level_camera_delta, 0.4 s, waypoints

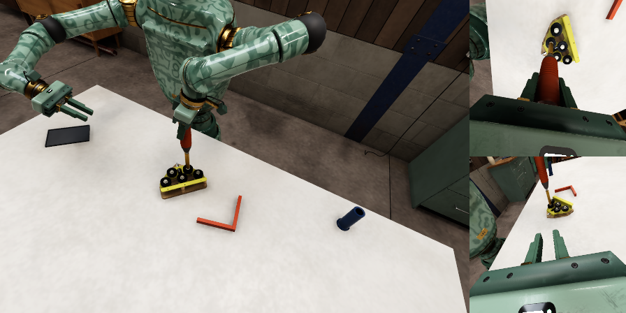R -417 514 564, 90 42 -13, -16 2 -99, 22. L -92 484 501, -22 97 5, -28 -1 -96, 36. Base. Camera 711, 11 75 65, 99 -14 0

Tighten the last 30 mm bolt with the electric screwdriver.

R500500500500500500500 L500504501501500500491 B500500500
